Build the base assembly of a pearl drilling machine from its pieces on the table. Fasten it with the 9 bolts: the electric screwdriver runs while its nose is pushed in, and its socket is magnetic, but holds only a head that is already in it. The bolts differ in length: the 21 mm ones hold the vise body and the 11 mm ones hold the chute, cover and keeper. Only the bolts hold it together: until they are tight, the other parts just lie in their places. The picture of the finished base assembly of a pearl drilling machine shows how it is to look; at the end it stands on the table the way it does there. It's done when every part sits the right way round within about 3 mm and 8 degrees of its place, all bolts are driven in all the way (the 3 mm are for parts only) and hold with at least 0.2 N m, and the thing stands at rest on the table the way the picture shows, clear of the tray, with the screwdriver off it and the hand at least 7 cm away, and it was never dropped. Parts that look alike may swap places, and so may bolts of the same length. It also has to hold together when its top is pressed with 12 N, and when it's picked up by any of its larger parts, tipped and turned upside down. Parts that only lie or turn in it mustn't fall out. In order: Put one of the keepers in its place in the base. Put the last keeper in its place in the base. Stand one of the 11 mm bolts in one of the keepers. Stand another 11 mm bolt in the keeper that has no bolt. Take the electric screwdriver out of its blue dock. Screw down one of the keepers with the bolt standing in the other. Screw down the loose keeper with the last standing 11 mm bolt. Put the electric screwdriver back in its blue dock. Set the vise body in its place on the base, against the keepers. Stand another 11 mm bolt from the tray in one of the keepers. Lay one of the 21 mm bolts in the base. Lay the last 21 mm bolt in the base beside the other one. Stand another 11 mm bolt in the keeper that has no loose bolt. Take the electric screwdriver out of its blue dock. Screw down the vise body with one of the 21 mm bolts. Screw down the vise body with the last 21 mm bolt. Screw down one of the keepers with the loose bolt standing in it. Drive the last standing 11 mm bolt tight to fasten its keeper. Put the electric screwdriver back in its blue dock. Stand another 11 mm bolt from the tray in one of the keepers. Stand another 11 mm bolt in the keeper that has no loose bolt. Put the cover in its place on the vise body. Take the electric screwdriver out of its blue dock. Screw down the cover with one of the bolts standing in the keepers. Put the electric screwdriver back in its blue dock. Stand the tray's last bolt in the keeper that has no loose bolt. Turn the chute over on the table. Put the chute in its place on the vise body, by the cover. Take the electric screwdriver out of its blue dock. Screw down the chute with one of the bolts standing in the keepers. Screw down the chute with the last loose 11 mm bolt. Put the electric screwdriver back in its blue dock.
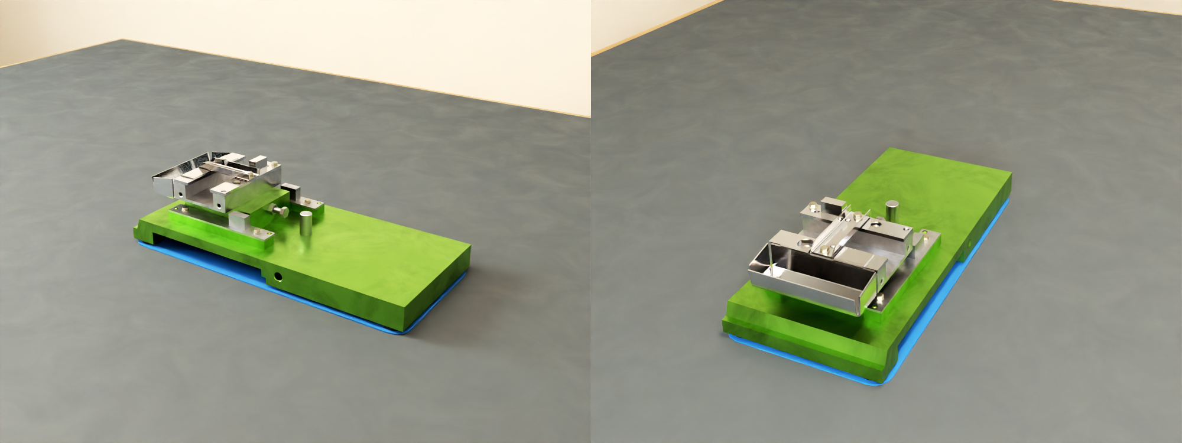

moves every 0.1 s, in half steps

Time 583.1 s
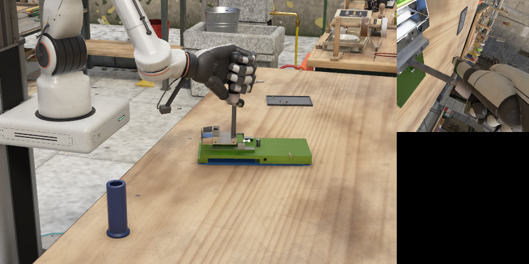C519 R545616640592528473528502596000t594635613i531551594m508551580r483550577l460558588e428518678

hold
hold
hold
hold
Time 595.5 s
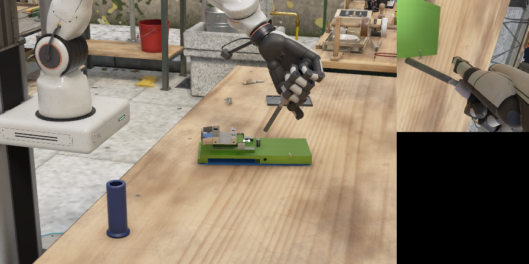C519 R561619611501558419589536527000t594635613i531551594m508550580r483550576l460558588e444522685

R496512472508534512500
R496514474510534513500
R494516474510534513500
R492518473511532511500
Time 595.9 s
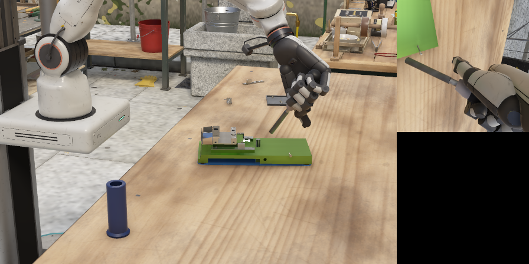C519 R559623607478562425590543509000t594635613i531551594m508550580r483550576l460558588e455529681

R489518474511532509500
R489518474511534509500
R488520477511534509500
R483522478514532508500
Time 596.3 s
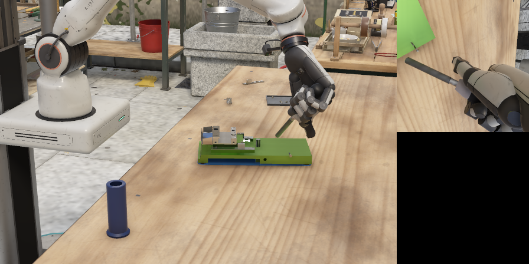C519 R555628601453566441585551489000t594635613i531551594m508550580r483550576l460558588e465538676

R480522481514532508500
R481522483514532508500
R482524486517532507500
R480526485517532505500
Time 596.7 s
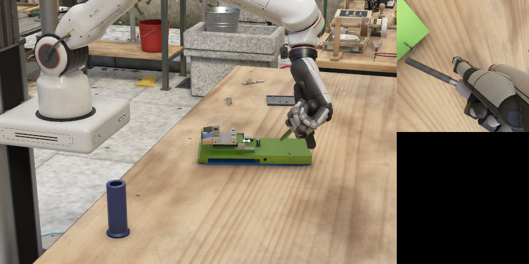C519 R550634599437568462578558475000t594635613i531551594m508550580r483550576l460558588e472548669

R480528490517532505500
R482528492517530505500
R485532494517528505500
R492538494516524504500
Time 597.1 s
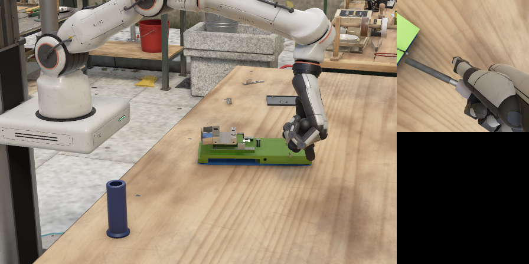C519 R546641598429569487569565466000t594635613i531551594m508550580r483550576l460558588e478560661

R500542496512516503500
R501536498506508502500
R498526499
hold
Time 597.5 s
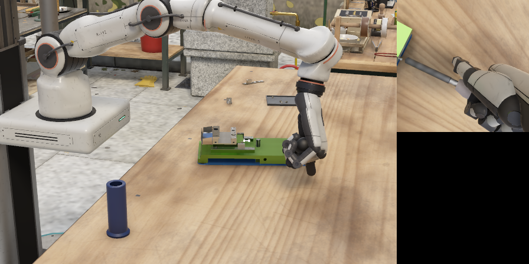C519 R546649598426567497564568465000t594635613i531551594m508550580r483550576l460558588e481570657

R500500500
hold
R500498500499500497500
hold
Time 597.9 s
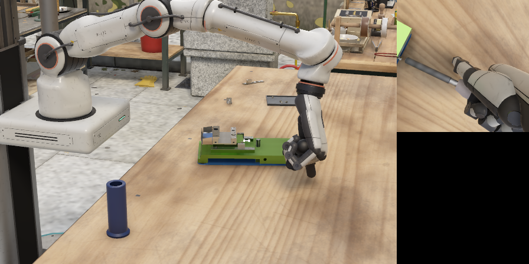C519 R546650598426568496564568465000t594635613i531551594m508550580r483550576l460558588e481570657

hold
hold
hold
R497496501502500496500
hold
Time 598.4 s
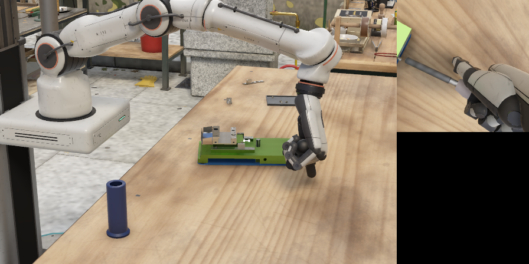C519 R546650598427568496565568465000t594635613i531551594m508550580r483550576l460558588e480569657

hold
hold
hold
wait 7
R498496504
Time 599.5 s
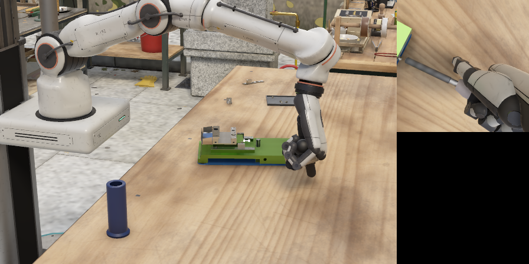C519 R546650598427568496565567465000t594635613i531551594m508550580r483550576l460558588e480569657

R496498509
R496498509499500497500
hold
hold
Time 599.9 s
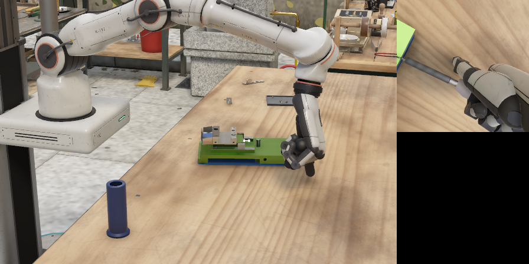C519 R545650599427569496565567465000t594635613i531551594m508550580r483550576l460558588e480567658

hold
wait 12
R497496501
R498494506
hold
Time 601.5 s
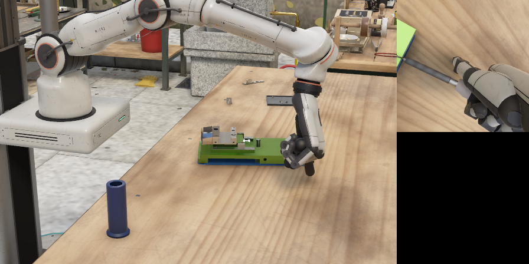C519 R545650600427569496565567465000t594635613i531551594m508550580r483550576l460558588e479566658

R500494506
hold
R498496506
hold
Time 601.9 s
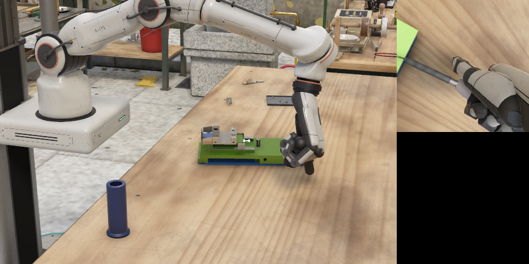C519 R545650601427569496565567465000t594635613i531551594m508550580r483550576l460558588e479565659

R498496506
R498496506
R498496506
hold
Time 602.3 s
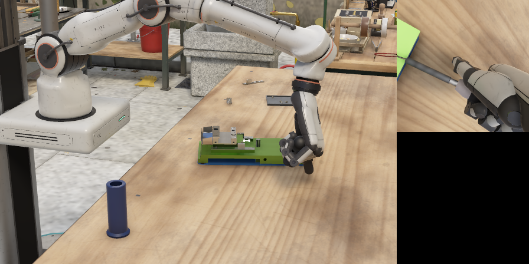C519 R545650601427569496565567464000t594635613i531551594m508550580r483550576l460558588e479564660

hold
R500498500
hold
hold
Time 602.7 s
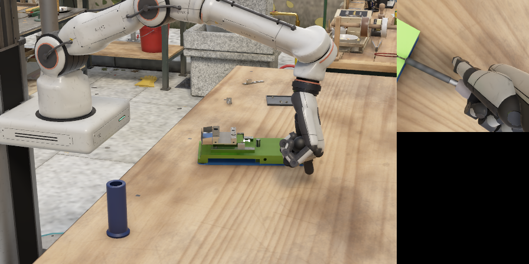C519 R545650601427569496565567464000t594635613i531551594m508550580r483550576l460558588e479564659

hold
hold
hold
hold
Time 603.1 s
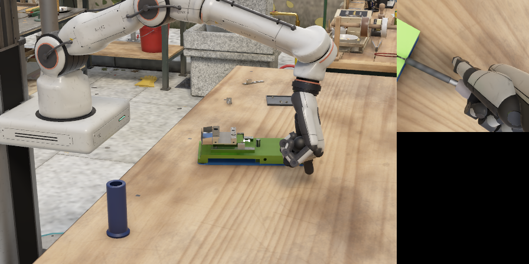C519 R545650601427569496565567465000t594635613i531551594m508550580r483550576l460558588e479564659

hold
hold
hold
hold
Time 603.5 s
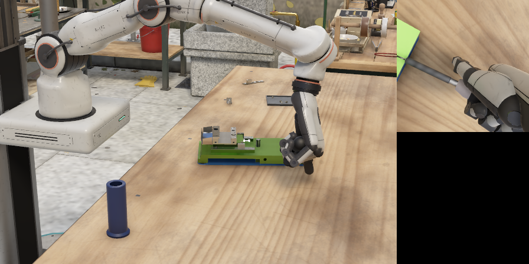C519 R545650601427569496565567465000t594635613i531551594m508550580r483550576l460558588e479564659

hold
hold
hold
hold
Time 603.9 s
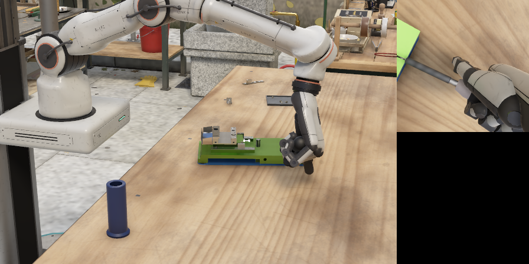C519 R545650601427569496565567465000t594635613i531551594m508550580r483550576l460558588e479564659

hold
hold
hold
R499498502500500500500
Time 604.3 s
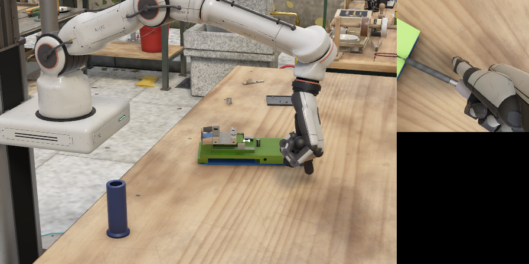C519 R545650601427569496565567465000t594635613i531551594m508550580r483550576l460558588e479564659

hold
hold
R501498503498500499500
R499500502
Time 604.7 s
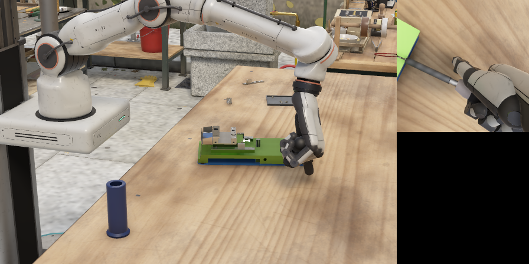C519 R545650601427568496565567464000t594635613i531551594m508550580r483550576l460558588e479565660

hold
hold
R499498502500500500500
hold
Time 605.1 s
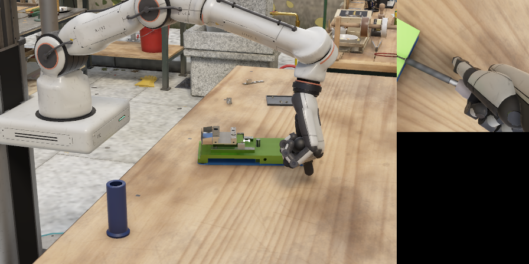C519 R545650601427568497564568464000t594635613i531551594m508550580r483550576l460558588e479565659

hold
hold
hold
hold
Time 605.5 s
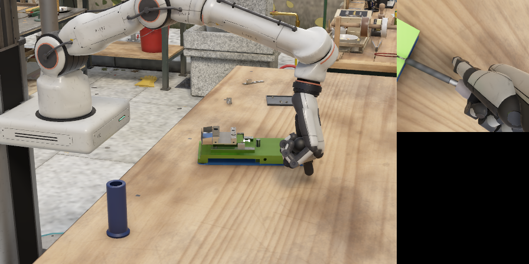C519 R545650601427568497564568464000t594635613i531551594m508550580r483550576l460558588e479565659

hold
R502508501503498493500
R505520498510494482500
R506528496515490476500
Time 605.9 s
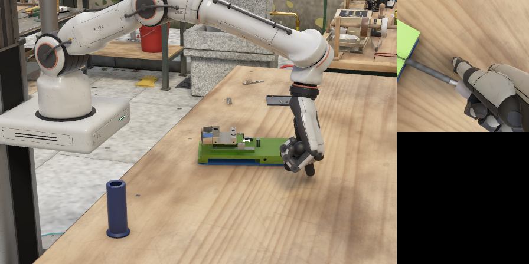C519 R546653601431572498569565468000t594635613i531551594m508550580r483550576l460558587e478564658

R508528497515490474500i500500496
R508526497515490476500
R510526498515490476500l500500499
R506518500509494480500r500501497
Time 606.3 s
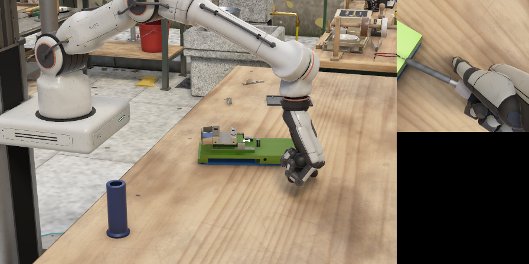C519 R549660600445583504582555482000t594635613i531550593m508550580r483550576l460558587e474561654

hold
hold
Rl500500498
R500496504498498499500
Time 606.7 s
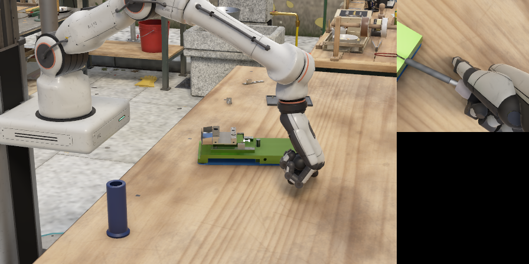C519 R549661600447585504583553483000t593635613i531550593m508550579r484549576l460557587e472559654

hold
hold
hold
R501498503498498495500
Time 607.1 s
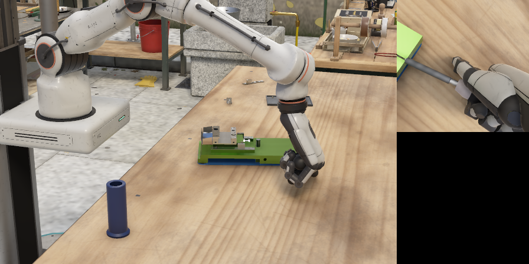C519 R549661600447585504583553483000t593635613i531550593m508550579r484549576l460557587e472559654

R506504502501494483500
R510508502502492475500
R512510503502492470500
R512510503502492468500
